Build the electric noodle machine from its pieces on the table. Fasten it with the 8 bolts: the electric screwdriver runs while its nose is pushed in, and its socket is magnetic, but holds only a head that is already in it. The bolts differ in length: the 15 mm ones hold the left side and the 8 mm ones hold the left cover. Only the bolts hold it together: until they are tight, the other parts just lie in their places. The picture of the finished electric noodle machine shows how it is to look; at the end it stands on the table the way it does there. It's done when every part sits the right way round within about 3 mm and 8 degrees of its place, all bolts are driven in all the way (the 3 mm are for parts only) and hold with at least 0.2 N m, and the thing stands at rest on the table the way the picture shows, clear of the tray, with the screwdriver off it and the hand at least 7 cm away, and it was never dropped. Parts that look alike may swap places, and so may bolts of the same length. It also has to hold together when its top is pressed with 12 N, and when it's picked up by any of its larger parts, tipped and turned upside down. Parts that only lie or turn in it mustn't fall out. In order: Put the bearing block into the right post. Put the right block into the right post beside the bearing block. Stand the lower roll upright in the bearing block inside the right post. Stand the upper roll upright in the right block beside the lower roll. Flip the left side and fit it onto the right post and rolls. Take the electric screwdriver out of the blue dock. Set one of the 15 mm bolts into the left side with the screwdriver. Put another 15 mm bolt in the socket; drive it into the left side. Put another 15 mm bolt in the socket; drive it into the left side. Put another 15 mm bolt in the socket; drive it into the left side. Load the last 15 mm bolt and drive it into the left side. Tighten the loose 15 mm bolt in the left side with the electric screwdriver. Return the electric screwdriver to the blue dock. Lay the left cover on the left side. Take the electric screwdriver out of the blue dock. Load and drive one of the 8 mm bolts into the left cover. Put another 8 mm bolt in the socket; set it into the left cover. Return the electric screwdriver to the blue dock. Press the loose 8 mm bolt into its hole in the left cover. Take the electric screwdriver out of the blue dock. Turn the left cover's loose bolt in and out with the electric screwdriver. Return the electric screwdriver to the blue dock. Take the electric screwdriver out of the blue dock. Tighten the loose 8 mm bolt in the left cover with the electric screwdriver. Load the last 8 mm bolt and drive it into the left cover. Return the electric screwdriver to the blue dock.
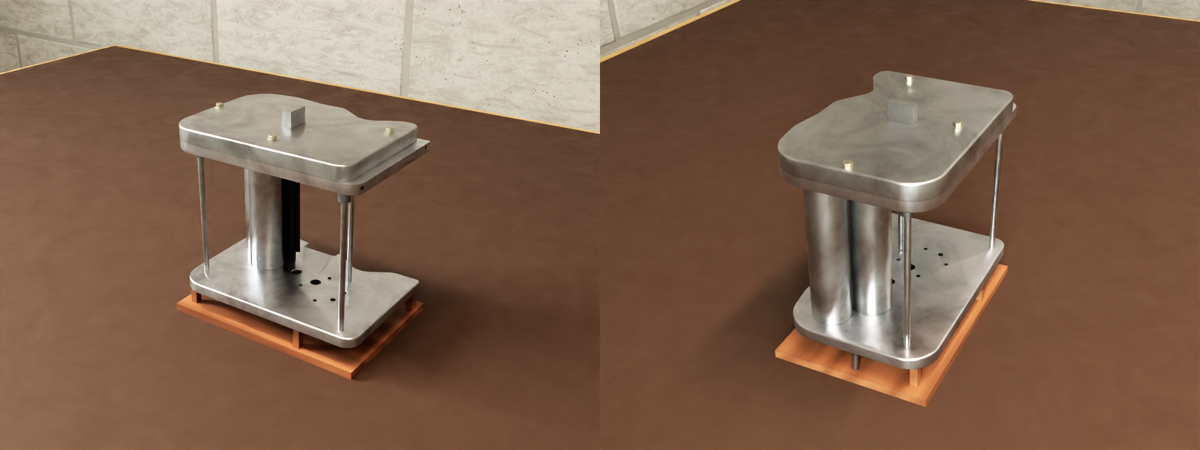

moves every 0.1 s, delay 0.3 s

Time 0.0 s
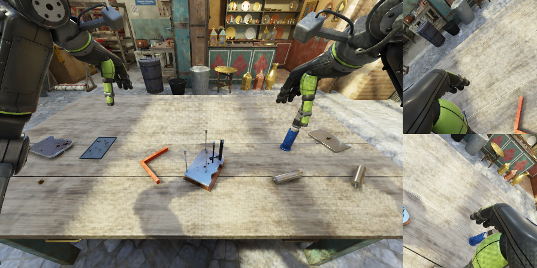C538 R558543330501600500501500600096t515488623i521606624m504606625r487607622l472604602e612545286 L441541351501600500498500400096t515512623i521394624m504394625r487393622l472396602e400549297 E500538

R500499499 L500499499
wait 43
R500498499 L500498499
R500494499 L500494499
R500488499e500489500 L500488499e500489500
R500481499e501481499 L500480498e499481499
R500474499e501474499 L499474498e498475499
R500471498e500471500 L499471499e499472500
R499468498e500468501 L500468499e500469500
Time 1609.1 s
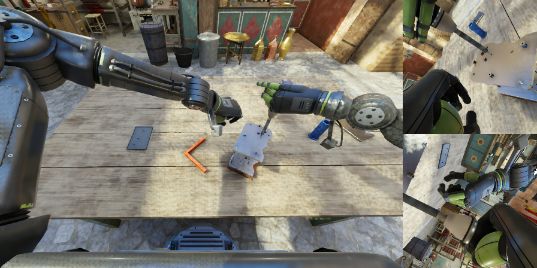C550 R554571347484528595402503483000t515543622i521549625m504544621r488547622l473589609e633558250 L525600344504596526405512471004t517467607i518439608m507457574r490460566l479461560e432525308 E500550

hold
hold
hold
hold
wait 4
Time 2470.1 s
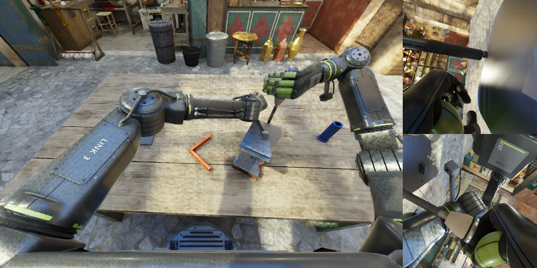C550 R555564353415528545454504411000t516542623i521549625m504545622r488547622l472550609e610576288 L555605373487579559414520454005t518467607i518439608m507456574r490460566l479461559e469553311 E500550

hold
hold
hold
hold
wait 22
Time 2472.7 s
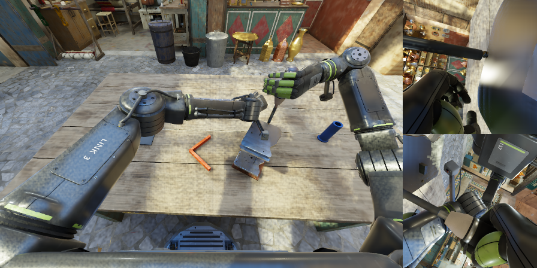C550 R555564353415528545454504411000t516542623i521549625m504545622r488547622l472550609e610576288 L555605373487579559414520454005t518467607i518439608m507456574r490460566l479461559e469553311 E500550

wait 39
Rt507524489
hold
hold
hold
hold
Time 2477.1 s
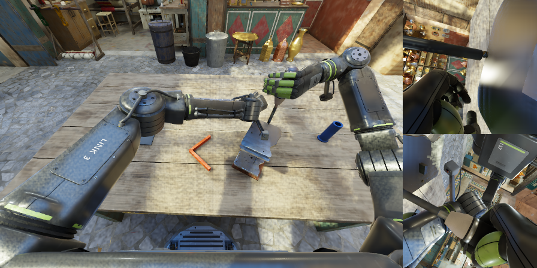C550 R555564353415528545454504411000t515542623i521549625m504545622r488547622l472550609e610576288 L555605373487579559414520454005t518467607i518439608m507456574r490460566l479461559e469553311 E500550

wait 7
Rt508524489
hold
hold
hold
hold
hold
hold
R499497498
R499496498
R499492498
R499488498 Lt500501500i500499500
R500484497499501499500 L500495497499500499500
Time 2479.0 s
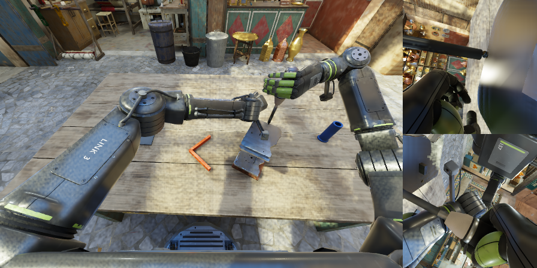C550 R555564353415528545454504411000t515542623i521549625m504545622r488547622l472550609e610576288 L555605373487579559414520454005t518467607i518439608m507456574r490460566l479461559e469553311 E500550

R502482496 L501492495497500499500e500502500
R506485493498504500500e508493494 L503487491494500498500e500503500
R511491490496507500500 L504482488492501498500e500504500
R517497487494510499500 L506475487490501497500e501499499
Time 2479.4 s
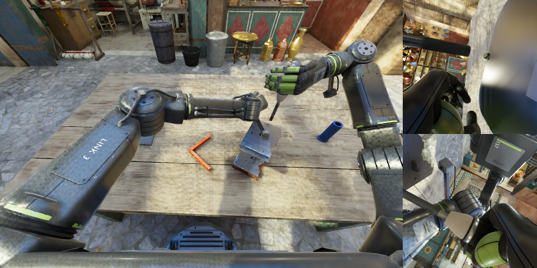C550 R555560353416529546453504412000t515542623i521549625m504545622r488547622l473550609e610575288 L556604372487580558414520453006t518468607i518438608m507456574r490460566l479461559e469553311 E500550

R521508485492512499500 L506478485488500497500
R524509484492514499500 L507476485488500496500
R525510483492514499500 L508478484487501496500e507487498
R524510484492514499500e521500463 L508483482486501496500
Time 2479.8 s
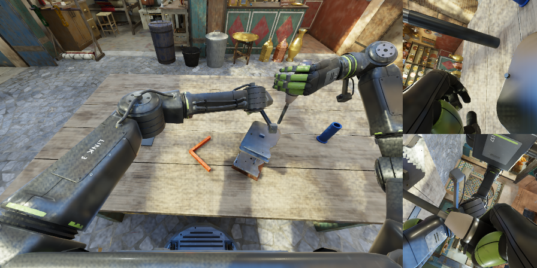C550 R561559346422533554443498418000t515542623i521549625m504545622r488547622l473550609e615573279 L557598365491588547414517452006t518468607i518438608m507456574r490460566l479461559e467554310 E500550

R522510485492514499500 L508490481486501496500e507496498
R520512485492512499500 L507501480485501496500
R519505487494511499500 L508500480486500495500e505499498
R512505490495508499500e512485475 L507505481487500495500e505499498
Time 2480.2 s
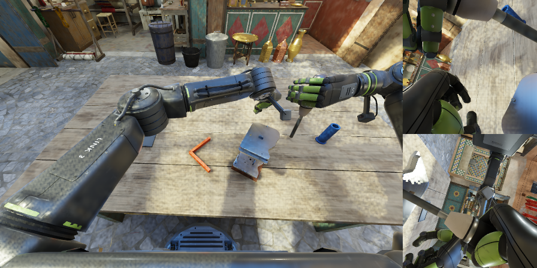C550 R569570340435540565426490433000t515542623i521549625m504545622r488547622l473550609e621578261 L558596356497596529414512451006t518468607i518438608m507456574r490460566l479461559e465555309 E500550

R507503493496505499500 L506504484489500496500
L504503488491501497500
R500498498 L502501491494501498500
hold
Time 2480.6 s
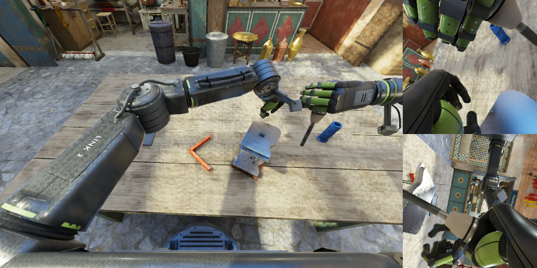C550 R577570336446547570417485446000t515542623i521549625m504545622r488547622l473550609e629570248 L563595348503600508415507449006t518468607i518438608m507456574r490460566l479461559e468552308 E500550

L499499498
hold
hold
hold
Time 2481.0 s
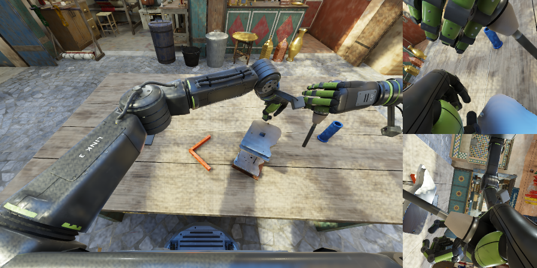C550 R577569338446547570417485447000t515542623i521549625m504545622r488547622l473550609e628568250 L564594348505600502414506449006t518468607i518438608m507456574r490460566l479461559e468552311 E500550

hold
Rl500499500
hold
hold
hold
hold
Rl501499500
hold
hold
Rl501498499
hold
hold
hold
hold
hold
hold
hold
hold
hold
hold
hold
hold
hold
hold
hold
hold
Rl500501500
hold
hold
hold
hold
hold
hold
hold
hold
hold
Rl501500500
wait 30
Rl499500500
hold
hold
Rl501499500
hold
Rl502499500
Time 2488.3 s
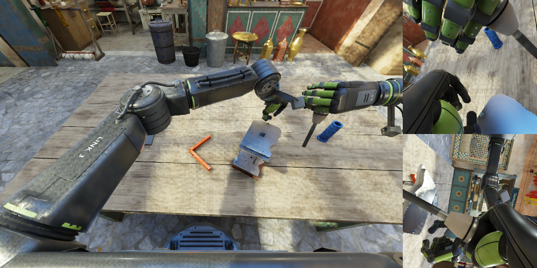C550 R577569338446547570417485446000t515542623i521549625m504545622r488547622l472550609e628568250 L564594348505600502414506449006t518468607i518438608m507456574r490460566l479461559e468552311 E500550

hold
hold
Rl500499500
hold
hold
Rl501498499
hold
hold
hold
hold
hold
hold
hold
hold
hold
hold
hold
hold
Rl500501500
hold
hold
hold
hold
hold
hold
hold
hold
hold
hold
hold
hold
Rl501500500
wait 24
Rt509524489
Rl499500500
hold
hold
Rl501499500
hold
Rt508524489
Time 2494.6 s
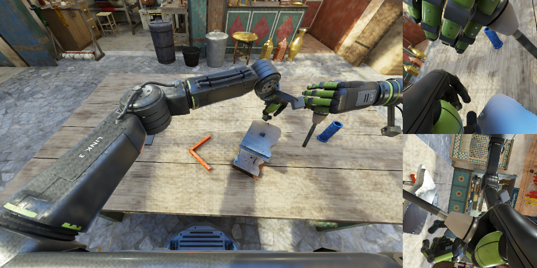C550 R577569338446547570417485446000t516542623i521549625m504545622r488547622l472550609e628568250 L564594348505600502414506449006t518468607i518438608m507456574r490460566l479461559e468552311 E500550

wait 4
Rl501499500
hold
hold
Rl501498499 L498500498
L498501498
L497504498
Rl501500500 L497505497
L498507497499499500500
Rl500501500 L498508497
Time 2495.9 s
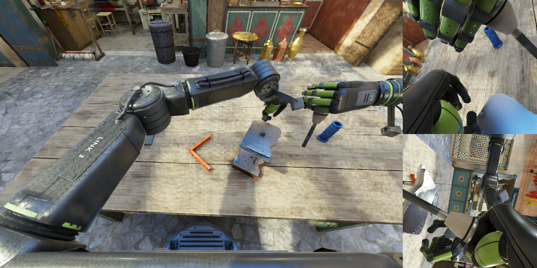C550 R577569338446547570417485446000t516542623i521549625m504545622r488547622l473548609e628568250 L564595348505600502414506449006t518468607i518438608m507456574r490460566l479461559e467553311 E500550

R499498498 L498509497
L497507497
L498505498
L499503499
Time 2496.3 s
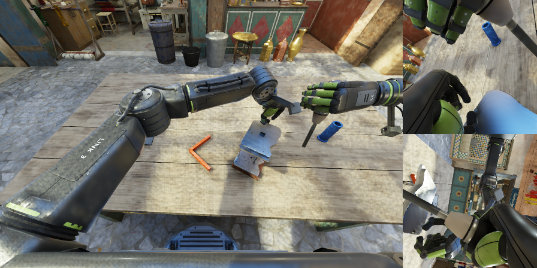C550 R577569338446547570417485446000t516542623i521549625m504545622r488547622l473549609e628568250 L563599347505600501414505449006t518468607i518438608m507456574r490460566l479461559e467555311 E500550

hold
hold
hold
hold
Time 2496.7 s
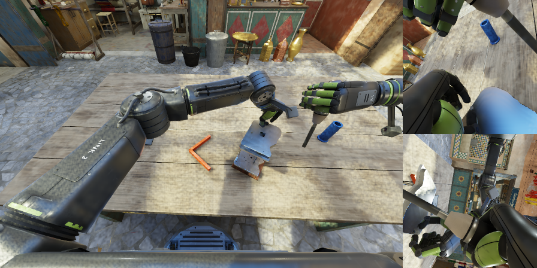C550 R577569338446547570417485446000t516542623i521549625m504545622r488547622l472549609e628568250 L563601347505600502414505449006t518468607i518438608m507456574r490460566l479461559e466556312 E500550

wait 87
Rl501500500
hold
hold
hold
hold
Lt500499500
L498499499t500497499i500503499m500500499r500500499
L498500499t501495498i501505498m500500497r500500497l500500498
L498501498l501500497
Rl499500500 L499501498t500501501i500499501m499500501r500500501l500500501
L499501498t499503501l500500502
L500500499500500501500m500500502
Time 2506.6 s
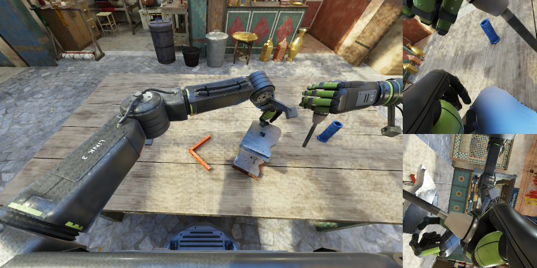C550 R577569338446547570417485446000t516542623i521549625m504545622r488547622l473550609e628568250 L563601347505600502414505449001t518465605i519441607m507456573r490460564l479461558e466556312 E500550

Rl501499500
hold
hold
hold
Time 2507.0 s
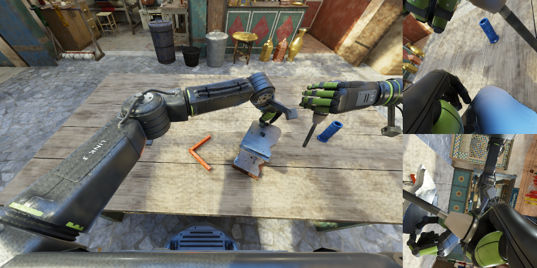C550 R577569338446547570417485446000t516542623i521549625m504545622r488547622l472550609e628568250 L563602347504600501414504449004t517467606i518439608m506456574r490460566l479461559e467557311 E500550

hold
hold
hold
hold
hold
hold
hold
hold
hold
hold
hold
hold
hold
hold
hold
hold
hold
hold
hold
hold
hold
hold
hold
Rl501499500
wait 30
Rl500499499
hold
hold
hold
Rl501500500
hold
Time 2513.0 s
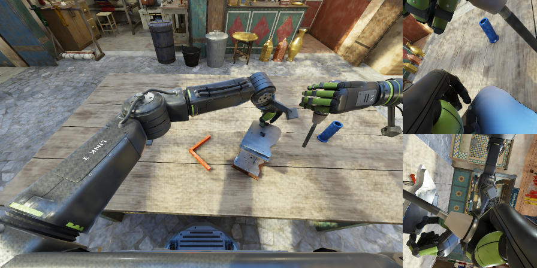C550 R577569338446547570417485446000t516542623i521549625m504545622r488547622l472549608e628568250 L563602347504600501414504449004t517467606i518439608m506456574r490460566l479461559e467557311 E500550

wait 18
Rl500501500
hold
hold
hold
hold
hold
hold
hold
hold
hold
hold
hold
hold
hold
hold
hold
L499499498
Lt500495500i500505500
hold
Li500505500
Li500501499
Li500500499
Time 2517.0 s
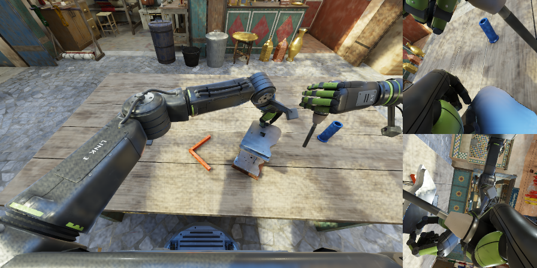C550 R577569338446547570417485446000t515542623i521549625m504545622r488547622l472551609e628568250 L563602347504600501414504449000t517464606i518442608m506456574r490460566l479461559e467557311 E500550

Lt500499500
Lt500497500
Lt500496500
Lt500496500
Lt500500499i500502499
Lt501497497i501505497m500500498r500500498l500499498
Lt501494496i501508496m500500497r500500497l501500497
Lt501493496m500500497l501500497
Lm500500497r500500497l501500497
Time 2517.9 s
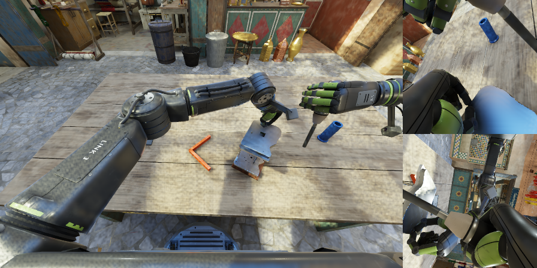C550 R577569338446547570417485446000t515542623i521549625m504545622r488547622l472551609e628568250 L563602347504600501414504449000t517460607i518442608m507456574r490460566l479461559e467557311 E500550

Lt501495497i501505497m500500497r500500497
Lt501497498i501504498m500500497l500500498
Lm500500497r500499498l500499499
Lt500497498
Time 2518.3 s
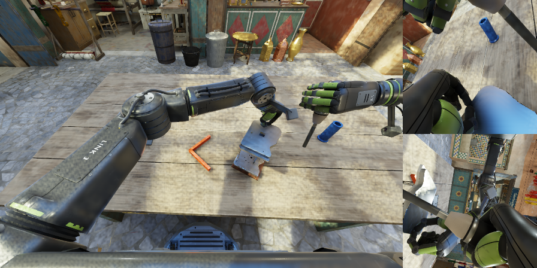C550 R577569338446547570417485446000t515542623i521549625m504545622r488547622l472551609e628568249 L563602347504600501414504448000t518459606i519444608m507456570r490460562l479461556e467557311 E500550

Ll500499500
Lm500500501r500499500
hold
hold
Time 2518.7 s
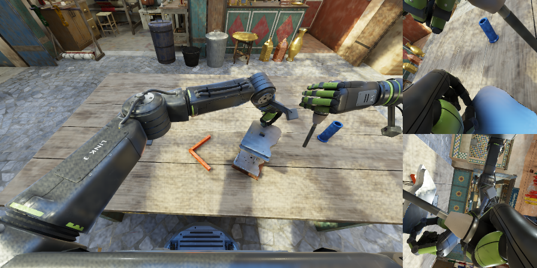C550 R577569338446547570417485446000t515542623i521549625m504545622r488547622l472551609e628568249 L563602347504600501414504449000t518460606i519444608m507456567r490459560l479460554e467557311 E500550

hold
hold
hold
hold
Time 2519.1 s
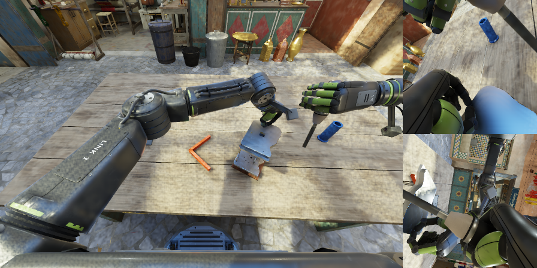C550 R577569338446547570417485447000t515542623i521549625m504545622r488547622l472551609e628568249 L563602347504600501414504449000t518460606i519444608m507456568r490459560l479460554e467557311 E500550

hold
hold
hold
hold
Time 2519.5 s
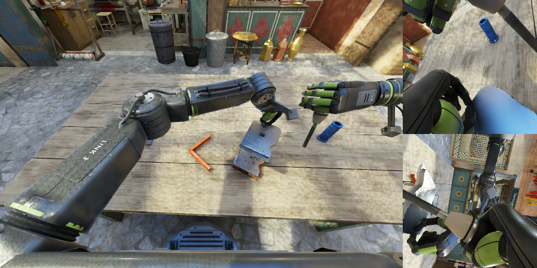C550 R577569338446547570417485446000t515542623i521549625m504545622r488547622l472551609e628568249 L563602347504600501414504449000t518460606i519444608m507456568r490459560l479460554e467557311 E500550

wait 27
Rt509524489
hold
Li500503499
hold
hold
hold
hold
hold
hold
hold
hold
hold
hold
hold
hold
hold
hold
hold
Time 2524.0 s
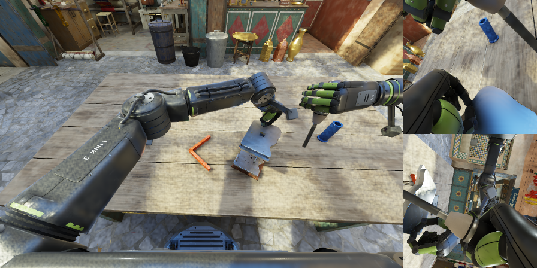C550 R577569338446547570417485446000t516542623i521549625m504545622r488547622l472551609e628568250 L563602347504600501414504449000t518460606i518444608m507456568r490459560l479460554e467557311 E500550

hold
hold
hold
hold
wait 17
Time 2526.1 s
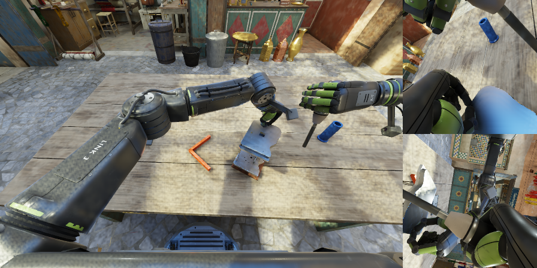C550 R577569338446547570417485446000t516542623i521549625m504545622r488547622l473551609e628568250 L563602347504600501414504449000t518460606i519444608m507456568r490459560l479460554e467557311 E500550

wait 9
Rl501500500
hold
hold
hold
hold
hold
Rl500501500
hold
hold
Lt500499499i500501499
Lt500501500i500499500
Lt500503500i500497500
Lt500505500i499496500
Rl499500500 Lt500504500
Lt500504500i500499500m500500502r500500502l500500502
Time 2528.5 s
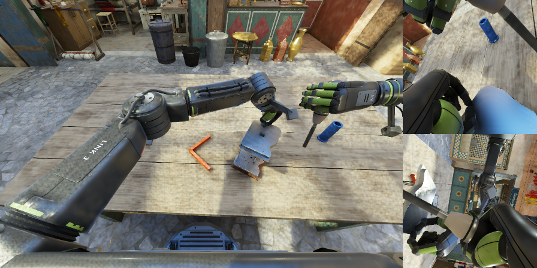C550 R577569338446547570417485446000t516542623i521549625m504545622r488547622l473552609e628568250 L563602347504600501414504449000t518460606i518443608m507456568r490459560l479460554e467557311 E500550

Ll500502503
Rl501499500 Lm500499503
Lm500500504r500500502l500501503
Lm500501504
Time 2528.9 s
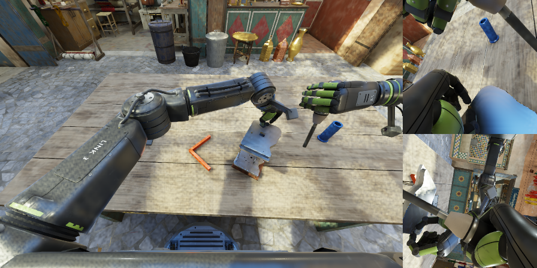C550 R577569338446547570417485447000t516542623i521549625m504545622r488547622l472552609e628568250 L563602347504600501414504449002t518465606i518439608m507456569r490459561l479460555e467557311 E500550

L499499500r500500502
Lr500500502
L499498500
Lr500501501l501500501
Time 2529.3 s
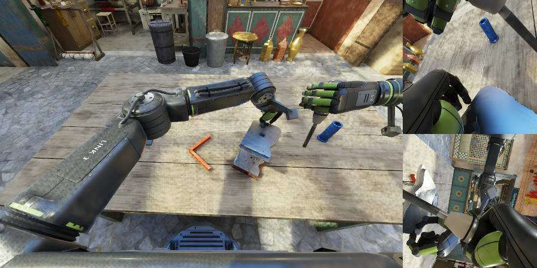C550 R577569338446547570417485446000t516542623i521549625m504545622r488547622l473551609e628568250 L563602347504600501414504449003t518466606i518440608m507457573r490459564l478461559e467557311 E500550

Lr500501501
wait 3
Rl499500500
hold
hold
Rl501499500
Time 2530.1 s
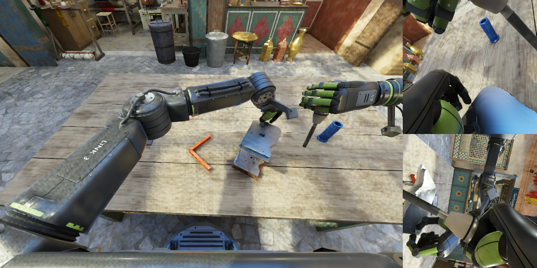C550 R577569338446547570417485446000t516542623i521549625m504545622r488547622l472552609e628568250 L563602347504600501414504449003t518466606i518440608m507457574r490460566l479461560e467557311 E500550

hold
hold
L499500498
hold
hold
L498499499
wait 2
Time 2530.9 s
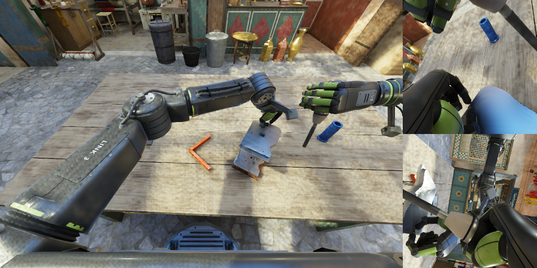C550 R577569338446547570417485446000t516542623i521549625m504545622r488547622l472551609e628568250 L563603347504600501414504449003t518466606i518440608m507457574r490460566l479461560e467557311 E500550

Rt508524489
hold
hold
hold
hold
hold
hold
hold
L499499499
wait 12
L499500498t499500500
hold
hold
hold
hold
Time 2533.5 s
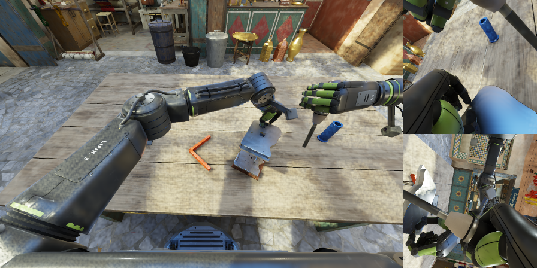C550 R577569338446547570417485446000t515542623i521549625m504545622r488547622l472551609e628568250 L563603347504600501414504449003t517466606i518440608m507457574r490460566l479461560e467557311 E500550

hold
Lt500500501
Li499500500
hold
Lt501501501
hold
Rl500499500
hold
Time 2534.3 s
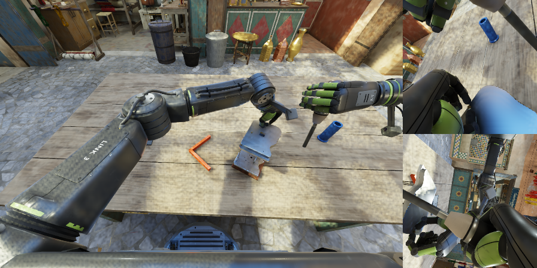C550 R577569338446547570417485446000t515542623i521549625m504545622r488547622l472551609e628568250 L563603347504600501414504449002t517466606i518440608m507457574r490460566l479461560e467557311 E500550

Lt500496500i500505500
Li501505500
Rl501499500 Li501505500
L499500499t500498500i500500499
Li500499500
Lt500503500i500501500
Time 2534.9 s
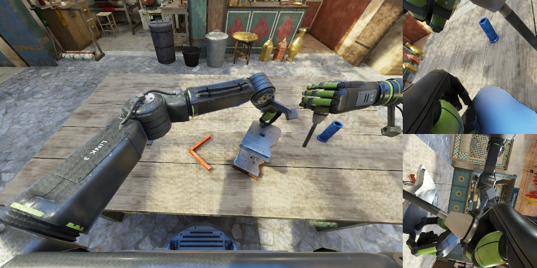C550 R577569338446547570417485446000t515542623i521549625m504545622r488547622l472551609e628568250 L563603347504600501414504449000t517463606i518443608m507457574r490460566l479461560e467557311 E500550

Rl500499499 L499499499t501500499i501504499m500500499r500500499l500500499
Li501505498m500500497r500500497l500500498
Lt500498498l500500497
Lt500497499i500504499m500500497r500500497
Lt500497499i500504499m500500497r500500497l500500498
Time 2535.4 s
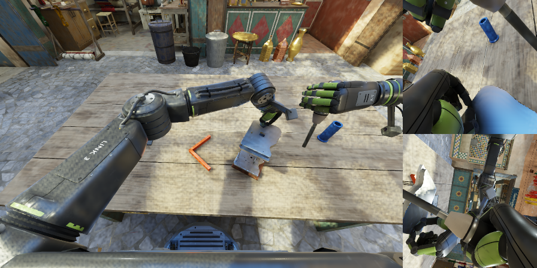C550 R577569338446547570417485446000t516542623i521549625m504545622r488547622l472550609e628568250 L563603347504600501414504449000t518463606i519444608m507457574r490460566l479461560e467557311 E500550

Lm500500497l500499498
Rl501500500 Li501504498m500500497r499499498
Lm500499498r499499498l500499498
Lm500499498
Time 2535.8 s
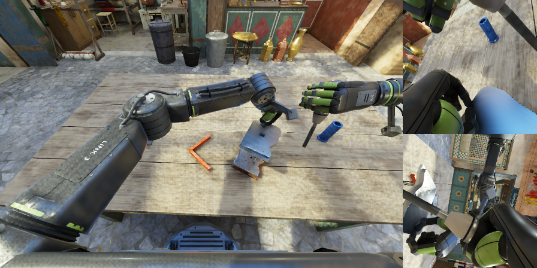C550 R579568339445547570417485446000t515542623i521549625m504545622r488547622l472550609e630567252 L565602349504600501415504448000t518462605i519446607m507457570r491460562l479461557e469556312 E500550

hold
Lr500499499
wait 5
Ll500499499
hold
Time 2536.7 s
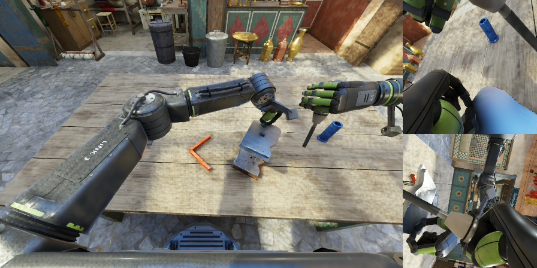C550 R579568340445547570417485446000t515542623i521549625m504545622r488547622l473550609e630567252 L565602349504600501415504448000t518462605i519446607m507456566r490458559l478460554e469556312 E500550

hold
hold
hold
hold
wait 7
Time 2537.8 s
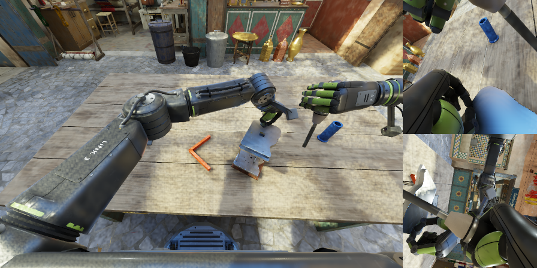C550 R579568340445547570417485446000t515542623i521549625m504545622r488547622l473550609e630567252 L565602349504600501415504448000t518462605i519446607m507456566r490458559l478459553e469556312 E500550

hold
hold
hold
hold
hold
hold
hold
hold
hold
hold
Rl500501500
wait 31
Rl501500500
hold
hold
hold
hold
hold
Rt509524489
Rl499500500
hold
hold
Rl501499500
hold
hold
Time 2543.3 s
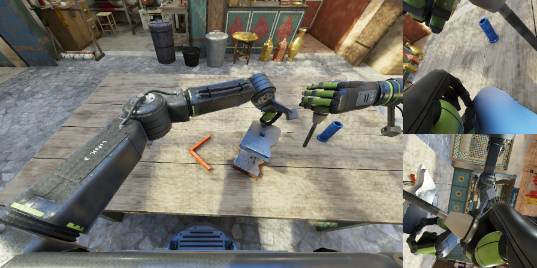C550 R579568340445547570417485446000t516542623i521549625m504545622r488547622l472551609e630567252 L565602349504600501415504448000t518462605i519446607m507456566r490458559l478459553e469556312 E500550

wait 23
Rl499500500
hold
hold
Rl501499500
L497499501498496499500e503497499
Re500501500 L497499502496492499500
L498499501496493499500e505498499
L498499500t500499499m500500501r500500501l501501501
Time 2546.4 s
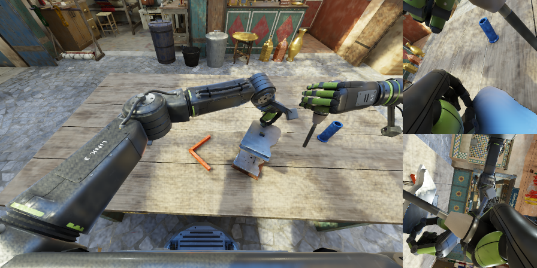C550 R579568340445547570417485446000t516542623i521549625m504545622r488547622l472551609e630567252 L565602349504600501415504447000t518462605i519446607m507456566r490458559l478459553e469556312 E500550

Li500503499
hold
Lt500497500
Rt508524489 Lt500497499m500500501
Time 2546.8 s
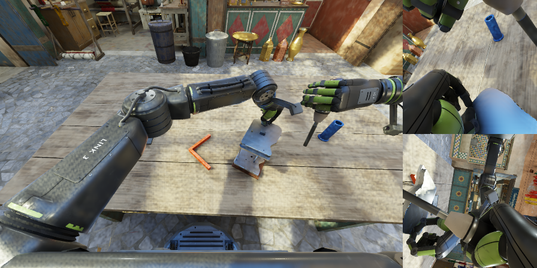C550 R577568338446547570417485447000t516542623i521549625m504545622r488547622l472551609e628568250 L563601348505600497419502442000t518462605i519446607m507456566r490458559l478459554e468555311 E500550

Lr500501501l500500501
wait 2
Rl501499500
hold
L498499499499498500500
L498499500496494499500
L498499500494492498500
L498500500495494498500
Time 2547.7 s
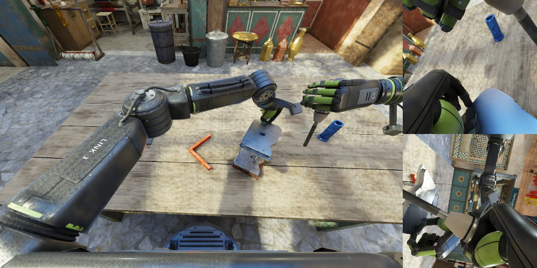C550 R577568338446547570417485446000t515542623i521549625m504545622r488547622l473551609e628568250 L563601348505600497419502441000t519462606i519446607m507456568r490459560l478460555e468555311 E500550

Lt500496498i501504498
Lm500500499r500499499l500500499
Lr500499498
Lt500495498i501505498m500500498l500499498
